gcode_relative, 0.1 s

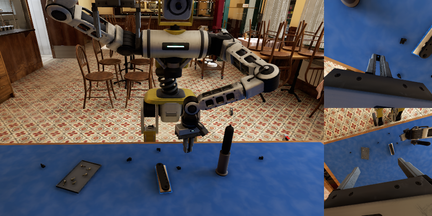R 347 -206 516, 0 0 -100, 0 100 0, 110. L 317 51 45, 0 0 -100, 27 -96 0, 12. Base. Camera 1024 -98 588, -90 4 -44, 4 100 2

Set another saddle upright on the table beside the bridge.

T2 G91 G1 X16.5 Y-7.9 Z0.7 A0.0 B0.1 C-8.3 S8.0
